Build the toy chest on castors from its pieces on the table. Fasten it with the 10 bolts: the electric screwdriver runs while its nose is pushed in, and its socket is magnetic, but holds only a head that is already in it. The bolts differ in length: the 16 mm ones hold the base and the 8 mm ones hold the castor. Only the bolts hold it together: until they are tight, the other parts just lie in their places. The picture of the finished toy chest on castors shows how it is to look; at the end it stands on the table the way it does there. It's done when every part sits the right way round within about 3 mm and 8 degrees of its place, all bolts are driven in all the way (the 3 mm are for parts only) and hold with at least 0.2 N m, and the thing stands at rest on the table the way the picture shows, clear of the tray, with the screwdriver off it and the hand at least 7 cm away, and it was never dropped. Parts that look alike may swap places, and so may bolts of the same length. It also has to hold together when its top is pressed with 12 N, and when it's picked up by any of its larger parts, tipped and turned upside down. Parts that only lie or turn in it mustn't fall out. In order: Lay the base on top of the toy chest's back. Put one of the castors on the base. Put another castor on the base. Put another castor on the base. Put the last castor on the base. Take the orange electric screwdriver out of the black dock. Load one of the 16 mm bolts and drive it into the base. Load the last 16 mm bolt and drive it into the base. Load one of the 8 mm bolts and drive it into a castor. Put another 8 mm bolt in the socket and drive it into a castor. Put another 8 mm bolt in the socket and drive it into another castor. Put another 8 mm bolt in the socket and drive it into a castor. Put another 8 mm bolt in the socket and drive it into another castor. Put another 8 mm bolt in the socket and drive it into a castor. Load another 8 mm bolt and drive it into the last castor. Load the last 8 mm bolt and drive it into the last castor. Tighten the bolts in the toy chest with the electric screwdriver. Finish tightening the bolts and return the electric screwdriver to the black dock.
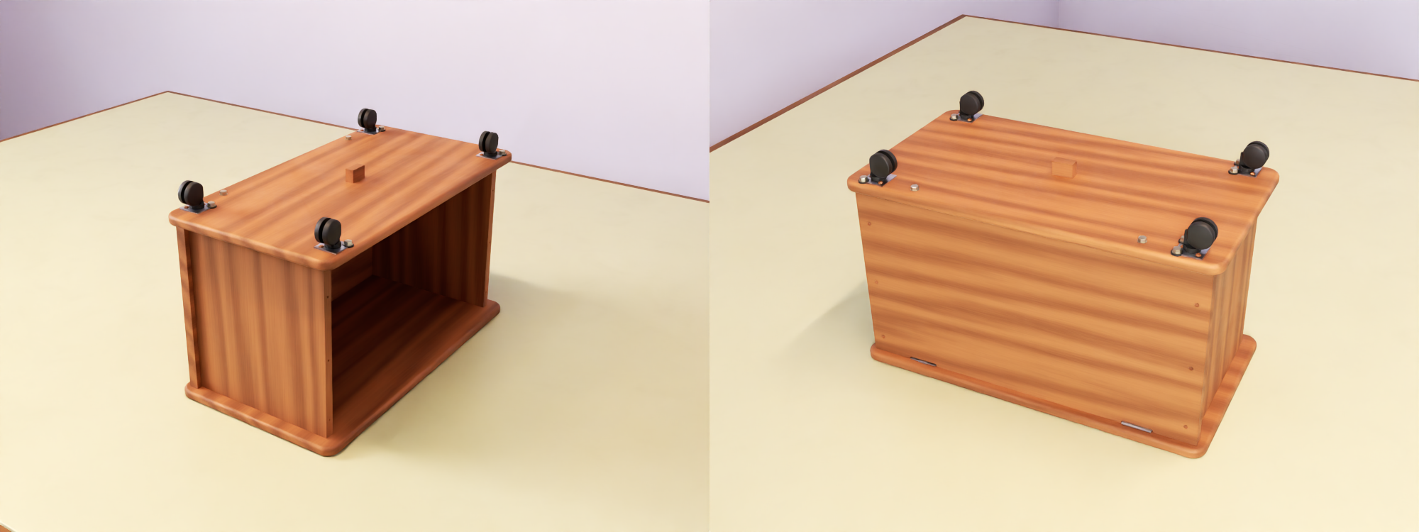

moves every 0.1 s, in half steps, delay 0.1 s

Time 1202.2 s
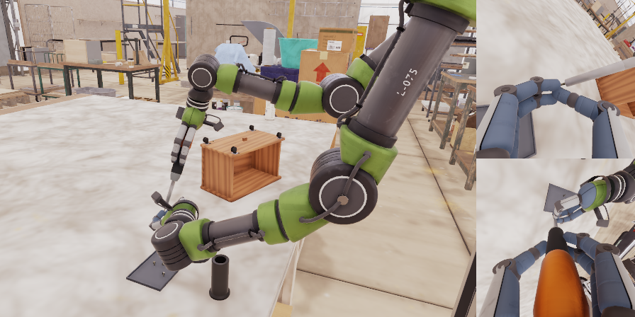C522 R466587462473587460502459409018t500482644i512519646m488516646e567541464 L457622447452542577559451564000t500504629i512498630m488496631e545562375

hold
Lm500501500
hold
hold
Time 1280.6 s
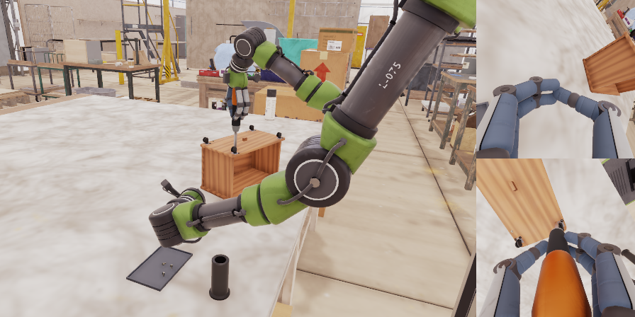C522 R502569524501600500551499414020t500482645i512521646m488518647e583550480 L467623463475551582567448553000t500505629i512497631m488496631e538558381

R506516499
hold
hold
hold
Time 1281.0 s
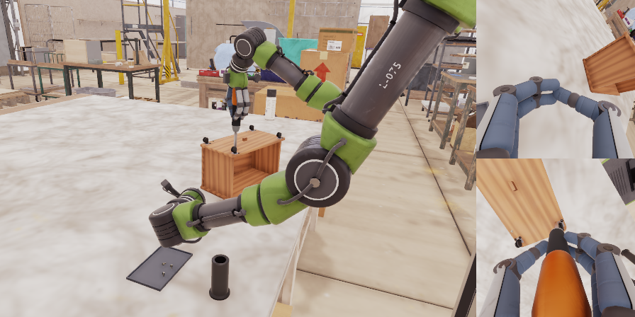C522 R502569524501600500551499414019t500483645i512520646m488518647e583550480 L467623463475551582567448553000t500505629i512497631m488496631e538558381

hold
hold
hold
hold
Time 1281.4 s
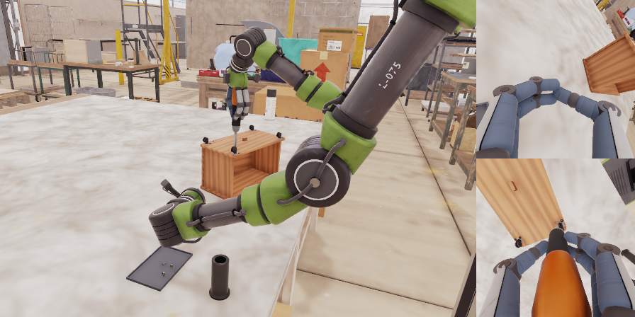C522 R502569523501600500551499414019t500483645i512520646m488518647e583551480 L467623463475551582567448553000t500505629i512497631m488496631e537558381

hold
hold
Ri500483494
hold
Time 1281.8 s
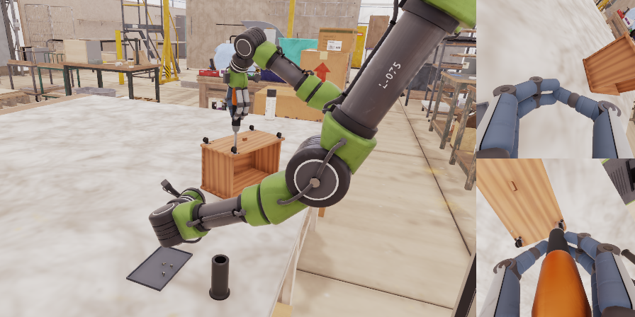C522 R502569523501600500551499414019t500483645i512520646m488518647e583551480 L467623463475551582567448553000t500505629i512497631m488496631e538558381

Rm500482493
R504492501
R499446504
R495414503
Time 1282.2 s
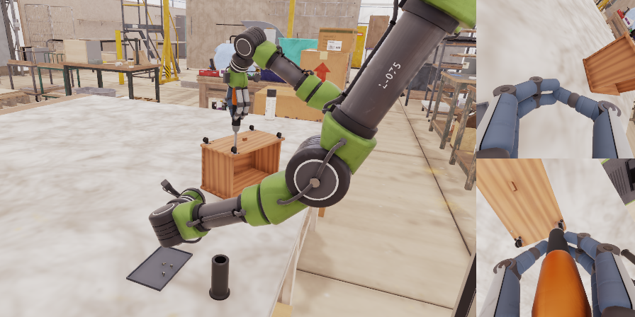C522 R502569524501600500551499414019t500483645i512520646m488518647e583550480 L467623463475551582567448553000t500505629i512497631m488496631e538558381

R494408501
R497432495
hold
hold
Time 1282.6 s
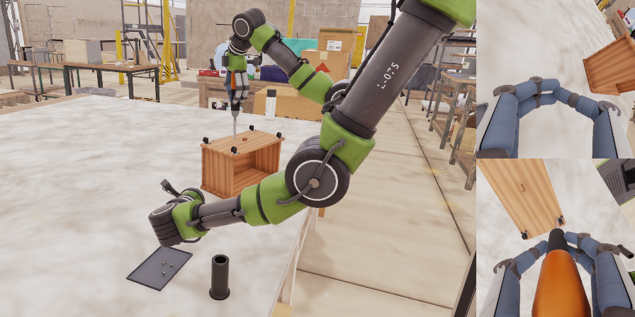C522 R501556524502600499551499414019t500483645i512520646m488518647e578546482 L467623463475551582567448553000t500505629i512497631m488496631e538558381

hold
hold
hold
hold
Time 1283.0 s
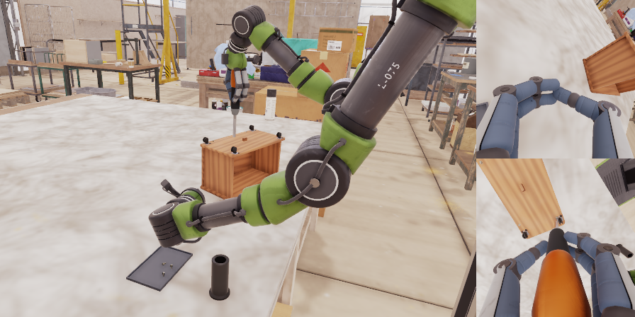C522 R501555524502600499551499414019t500483645i512520646m488518647e577546482 L467623463475551582567448553000t500505629i512497631m488496631e538558381

R502496498
hold
hold
hold
hold
hold
hold
hold
hold
hold
hold
hold
hold
hold
hold
hold
Rt500520491
hold
hold
hold
hold
hold
hold
hold
hold
hold
Ri500482493
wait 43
R504492499 L502496498499502506500
R504486499 L503496496497502516500
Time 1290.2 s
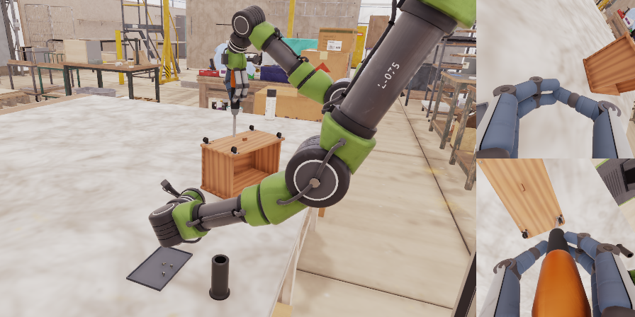C522 R501555524502600499551499414019t500483645i512520646m488518647e577546482 L467623463475551582567449553000t500505629i512497631m488496631e538558381

R496482487495502503500 L504492491494506533500
R487482471488504508500 L503488484492510553500
R474496446477506512500 L502486478488516571500t500501500i500499499m500500499
R463518428470510517500 L501488474484518582500i500499500
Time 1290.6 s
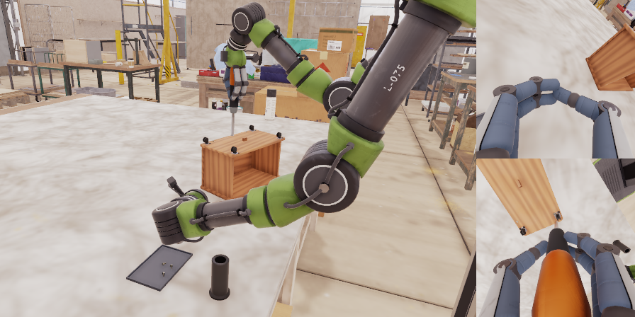C522 R499553521499600495550497413019t500483645i512520646m488518647e576545482 L466622461467548581579466551000t500505629i512497631m488496631e541560380

R457544418466510518500 L499490473483522588500t500507501i500493500m500494500
R457566418466512518500 L497492471480524590500t500503500i500498500m500498500
R462582423468510516500 L497494471479528590500t500507500i500493500m500493500
R467592430470510517500 L497494471475530587500t500501500i500498500m500498500
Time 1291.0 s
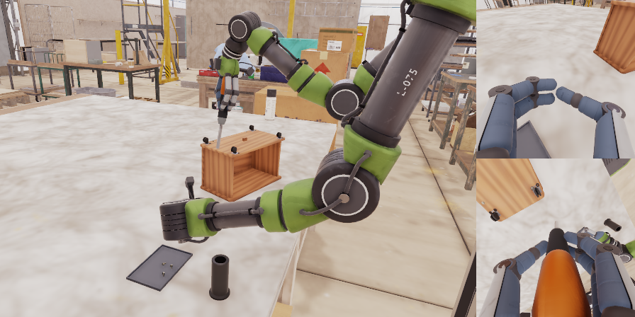C522 R491561507488597477546485412019t500483645i512520646m488518647e577546480 L466620457456536583590516541000t500509629i512493630m488492631e548562377

R471594439475508515500 L499496473473534584500t500505500i500494500m500495500
R475588448479508514500 L497496473471538584500t500502500i500498500m500498500
R481572462484506509500m500483494 L496500471470542582500t500504500i500496500m500496500
R487554473489504506500 L494502466468544579500t500502500i500498500m500498500
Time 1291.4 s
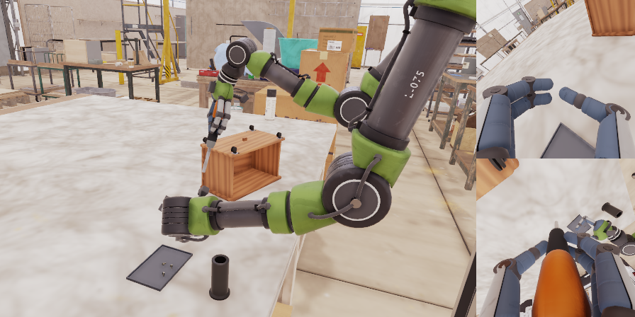C522 R485577497479591464543476413019t500483645i512520646m488518647e582550477 L465620452458526587575563518008t500513629i512488630m488488631e552563375

R492532486493502505500 L494502468467548575500t500503500i500496500m500497500
Rm500483493 L494502468465550573500i500498500
R502502498 L493500472464554570500t500503500i500497500m500497500
L491502472460556568500t500502500
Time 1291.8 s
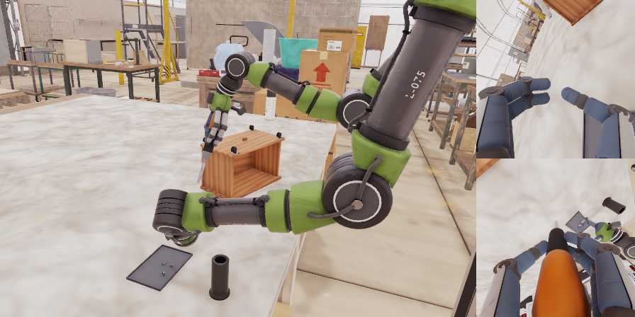C522 R483583494476589461543473414019t500483645i512520646m488518647e584552476 L464620447472526592540591486014t500517629i512485630m488485631e552563374

L493504474452558556500t500502500i500498500m500498500
L492504476443558544500i500498500m500498500
L493500482433554530500t500501500
L494500487423550518500t500501500
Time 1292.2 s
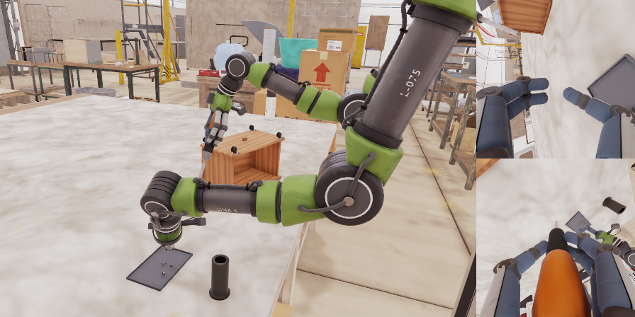C522 R484583494476589461543473414019t500483645i512520646m488518647e584552476 L462622442493546588499589454019t500519629i512482631m488482631e548562375

L497498493417544508500i500499500m500499500
L499498496412540503500t500501500i500499500m500499500
L498500498412540501500
L498502498413540499500t500501500i500499500m500499500
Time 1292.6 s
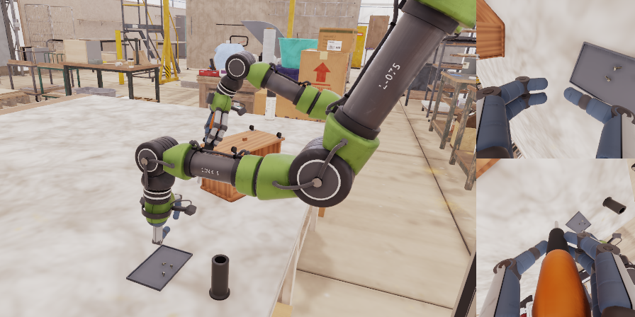C522 R483583494476589461543473413019t500483645i512520646m488518647e584552476 L462623440509582557477557421021t500520630i512481631m488481631e540559383

L499504496416546500500
L499506494420552503500
L500512488442566507500
L502518480470578508500m500499500
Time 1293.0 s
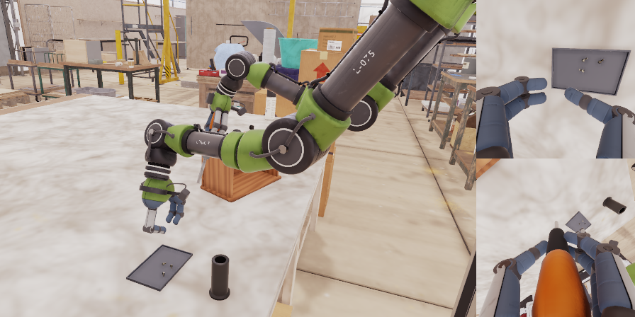C522 R483583494476589461543473413019t500483645i512520646m488518647e584552476 L461625438517598509452516414023t500521630i512481631m488481631e530551397

L503522472497586504500
L502524470515590499500
L499530471524592494500
L497536473526592491500
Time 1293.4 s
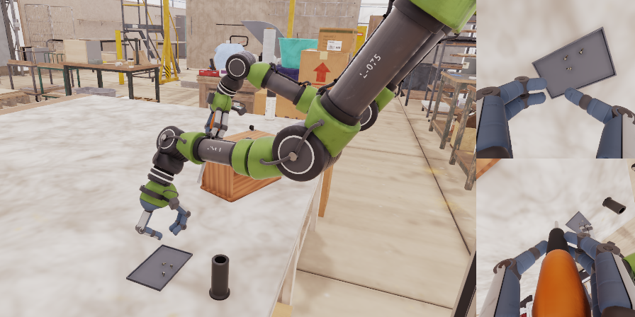C522 R484583494476589461543473414019t500483645i512520646m488518647e584552476 L461629434516599497416512447023t500521630i512481631m488480631e535554395

L496544479522574492500
L495548485515552495500
L498542489509528498500
L501532496
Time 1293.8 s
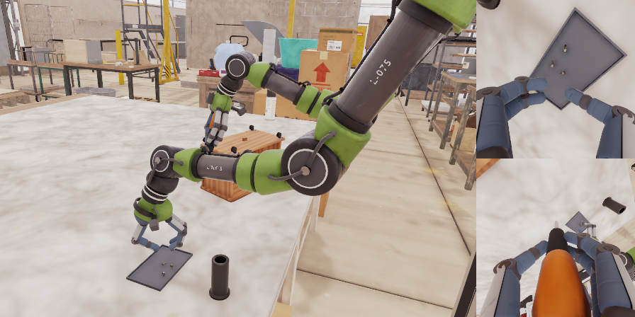C522 R484583494476589461543473414019t500483645i512520646m488518647e584552476 L460637430521598501403521488023t500521630i512481631m488480631e538557389

L502516498
L502506498
hold
hold
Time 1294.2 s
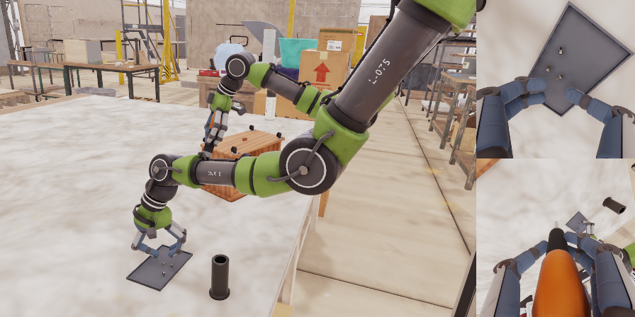C522 R484583494476589461543473414019t500483645i512520646m488518647e584552476 L460640430521598502403521491023t500521630i512481631m488480631e537557389

L502498500
hold
hold
hold
hold
hold
hold
hold
Rt500519491
hold
hold
Rt500519492
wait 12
Ri500482492
hold
hold
hold
hold
Lt500496500i500504500m500505500
L502504498502506500500t500495500i500505500
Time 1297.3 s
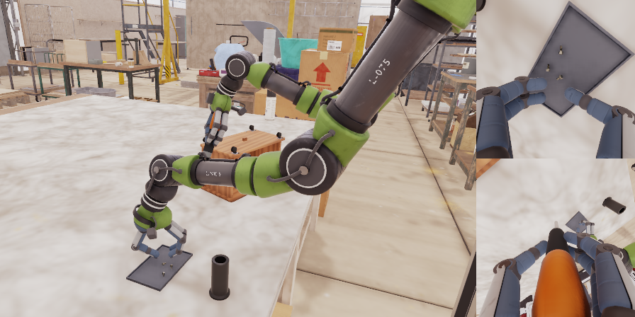C522 R484583494476589461543473414019t500482645i512520646m488517647e584552476 L460640430521598502403521491023t500521630i512481631m488480631e537557389

L503508496502510500500t500495500i500505500m500505500
L505512495502514500500t500499499i500501499m500501499
L505512495500512500500t500497498i500502499m500503499
L505512497t500495497i500504498m500504498
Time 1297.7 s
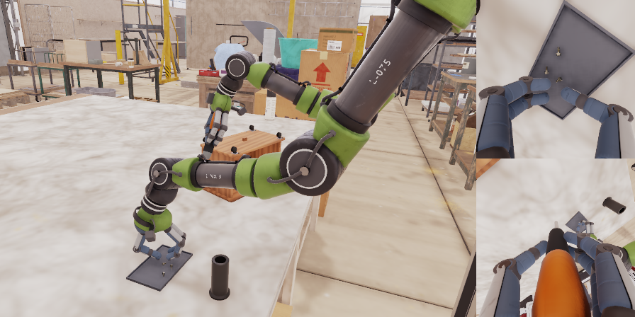C522 R484583494476589461543473414019t500482645i512520646m488517647e584552476 L460642430521598501402521497013t500516629i512485630m488485630e537557388

L503510496500504502500t500495498
L502508498m500503499
L502508498t500502503i500499502m500499502
L502508498t500503503m500499502
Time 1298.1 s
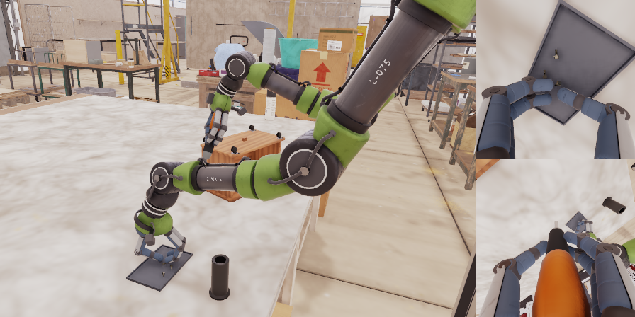C522 R484583494476589461543473414019t500482645i512520646m488517647e584552476 L460644429521598501402521499005t500511627i512489629m488489629e537557388

L502506500
L502498498
Lt500502501
Lt500503501
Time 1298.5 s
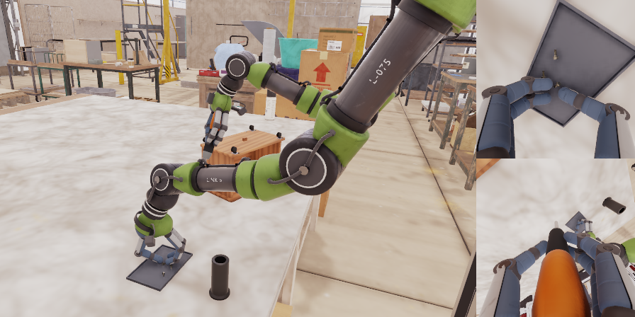C522 R484583494476589461543473414019t500482645i512520646m488517647e584552476 L460644429520598501402520499008t500513629i512487631m488487631e537557388

hold
Lt500502501
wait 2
Lt500502502
L502498500
Lt500499501i500502500m500502500
L504500503t500499499i500502499m500502499
Lt500496498i500504498m500504498
Lt500495497i500504498m500504498
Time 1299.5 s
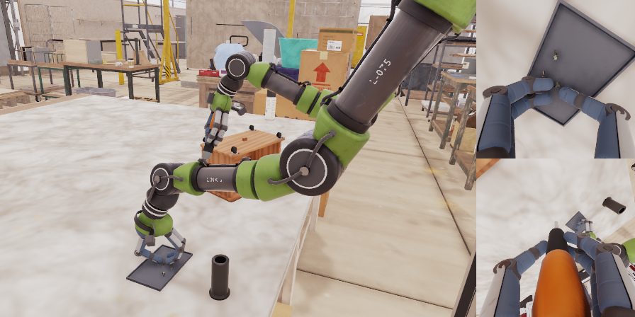C522 R484583494476589461543473414019t500482645i512520646m488517647e584552476 L460644429521598501402521499007t500513629i512488631m488489631e537557388

hold
L502498498t500497498i500503499m500503499
L502500498t500499500
L502502498t500499500
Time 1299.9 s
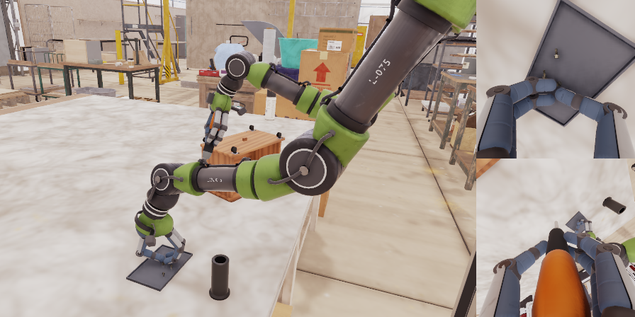C522 R484583494476589461543473414019t500482645i512520646m488517647e584552476 L461644429521598501402521499000t500508626i512493629m488493629e537557388

L502504500t500498500i500501500m500501500
Li500501500m500501500
Li500502500m500502500
L502500498t500499500
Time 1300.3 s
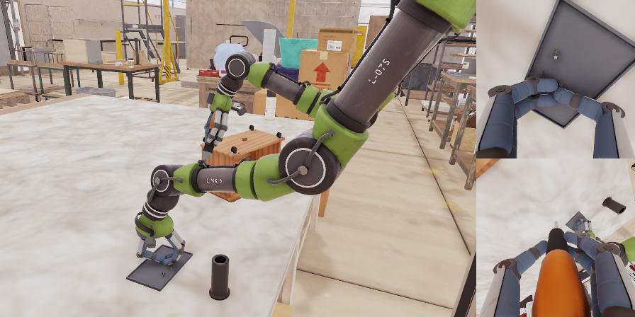C522 R484583494476589461543473414019t500482645i512520646m488517647e584552476 L461645429521598501402521499000t500506626i512494629m488494629e537556388

Lt500499500
Lt500498500i500501500m500502500
Li500502500
hold
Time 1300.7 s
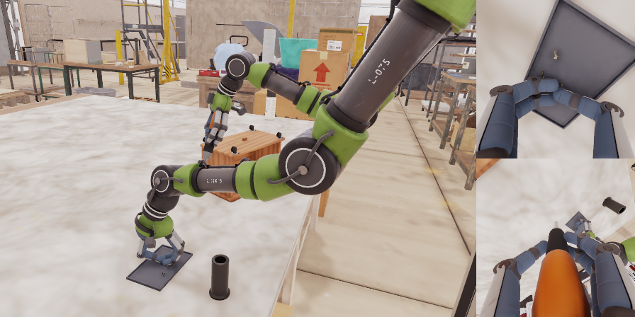C522 R484583494476589461543473414019t500482645i512520646m488517647e584552476 L461645429521598501402521499000t500505626i512495629m488495629e537556388

hold
Lt500498500i500502499m500502499
hold
hold
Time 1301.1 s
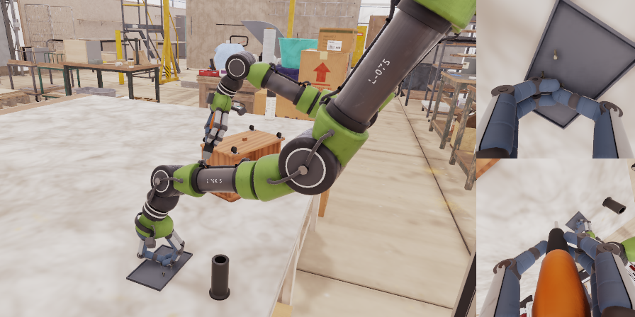C522 R484583494476589461543473414019t500482645i512520646m488517647e584552476 L461646429521598501402521499000t500504626i512496629m488496629e537556388

L502494500t500500501i500501500m500501500
L502488500
L502480500
L502476500m500502500
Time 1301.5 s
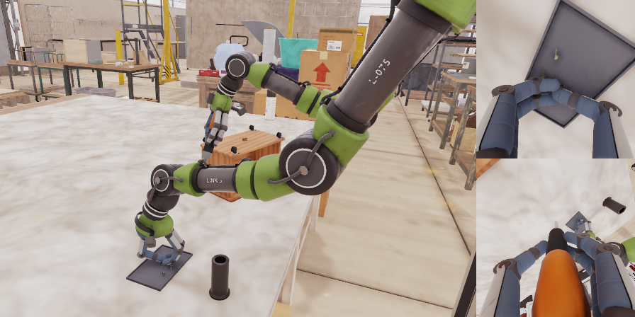C522 R484583494476589461543473414019t500482645i512520646m488517647e584552476 L461645429521598501402521499000t500504627i512496630m488495630e537557388

L502474500
L502472500t500499499i500502499m500503499
L502474498t500498499
Lt500499500
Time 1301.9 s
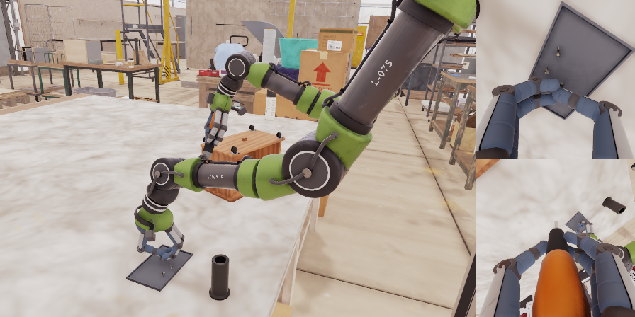C522 R484583494476589461543473414019t500482645i512520646m488517647e584552476 L461640430520598501402521499000t500504627i512497630m488496630e538557388

Li500501500m500502499
L502498500500500498500
L502498500
hold
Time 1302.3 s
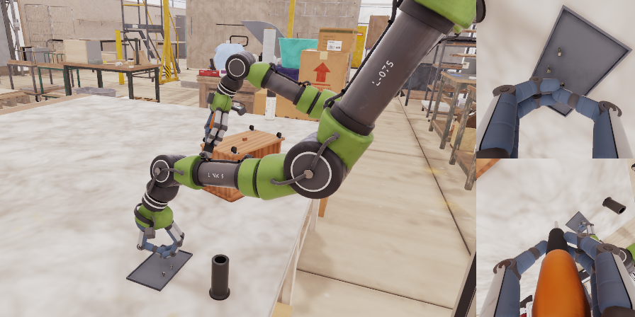C522 R484583494476589461543473414019t500482645i512520646m488517647e584552476 L461639429521598501402521499000t500504628i512497630m488496630e539558387

hold
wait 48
L502494498
L500488498
L502470500508494502500
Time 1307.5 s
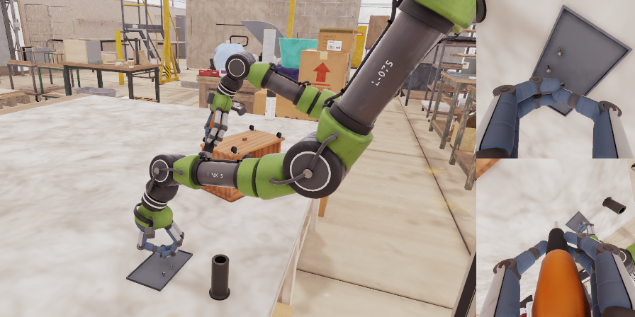C522 R484583494476589461543473414019t500482645i512520646m488517647e584552476 L461639429521598501402521499000t500504628i512497630m488496630e539557387

L505444505524484505500
L509416508544472506500i500501499
L512398512562460506500
L513388517575452504500
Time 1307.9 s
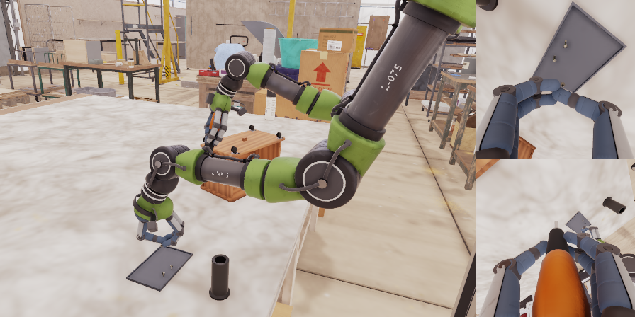C522 R483583494476589461543473414019t500482645i512520646m488517647e584552476 L461629431518597518402520492000t500504628i512497630m488496630e543560383

L514384523580446499500t500498499
L513388529583446494500i500502499m500503499
L514396533582448485500
L514406535582452475500t500499500i500501499m500502499
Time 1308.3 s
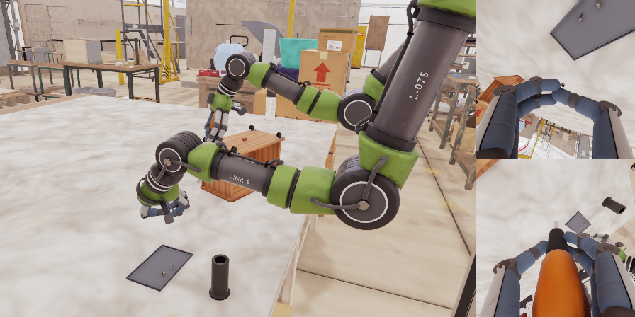C522 R484583494476589461543473414019t500482645i512520646m488517647e584552476 L463610436506578563408529474000t500504628i512497630m488496630e555564375

L512414535582454467500m500502499
L512424535579458460500
L512434533578462454500
L514444533577466450500
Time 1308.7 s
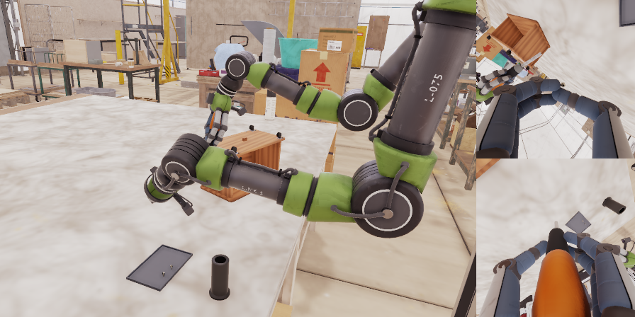C522 R484583494476589461543473414019t500482645i512520646m488517647e584552476 L464595443497540591425559471000t500504628i512497630m488496630e562565371

L514452533574468443500
L514460533571470440500
L515468536569474436500
L517478536566478433500
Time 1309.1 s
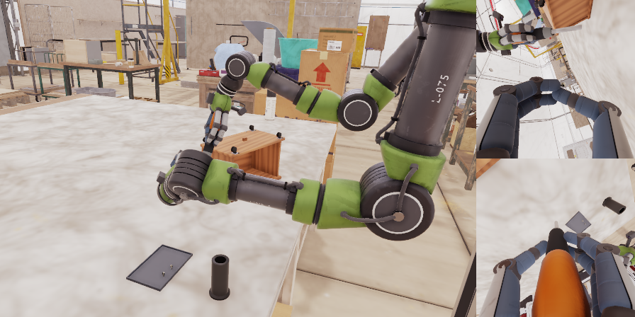C522 R484583494476589461543473414019t500482645i512520646m488517647e584552476 L466586449485502599455589492000t500504628i512497630m488496630e565565370

L516486534565480429500t500498499
L516494534561484426500
L514502533558486424500
L514510535554488421500
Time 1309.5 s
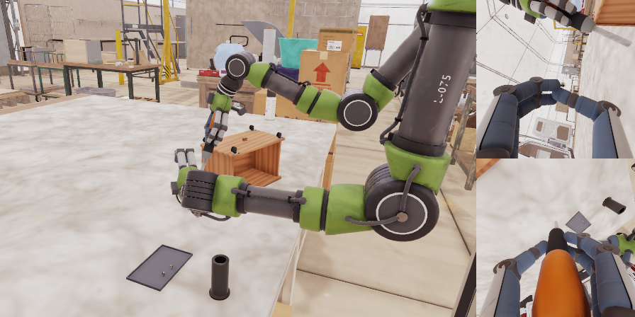C522 R484583494476589461543473414019t500482645i512520646m488517647e584552476 L468584454468475592495597524000t500504628i512497630m488496630e567565370

L515520536552488420500
L517528538551490418500
L519534538549492418500
L517540536545494415500m500503499
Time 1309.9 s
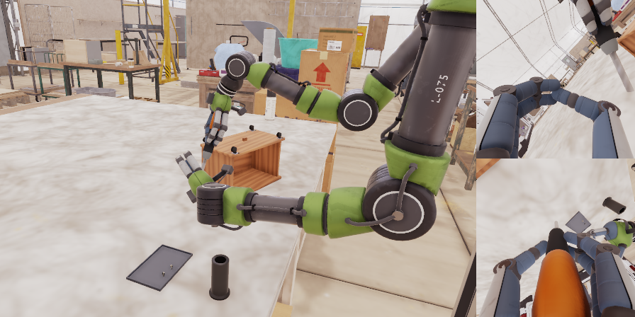C522 R484583494476589461543473414019t500482645i512520646m488517647e584552476 L470587461448470580536577553000t500504628i512497630m488496630e567565370

L518548534543494415500
L516556534540494412500i500502499
L513562537538494412500t500498499m500503498
L509568536536494411500
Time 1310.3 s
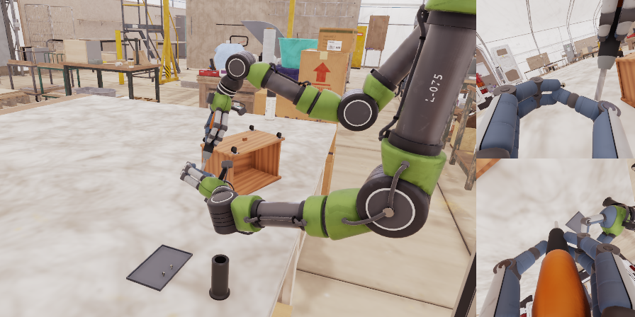C522 R484583494476589461543473414019t500482645i512520646m488517647e584552476 L472596466432483571563535569000t500504628i512498629m488496631e566565372

L510578534534492409500i500501500
L508578530529492416500
L510570524522494431500
L506556520517496444500
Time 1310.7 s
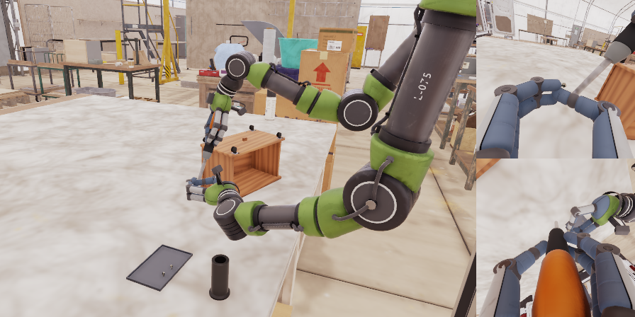C522 R484583494476589461543473414019t500482645i512520646m488517647e584552476 L473610472426508567566487574000t500504628i512499630m488496630e563565375

L505550515513496452500
L507542518511496453500t500500501i500499501m500501500
L508534522511496453500i500499500m500501499
L510520522510496461500
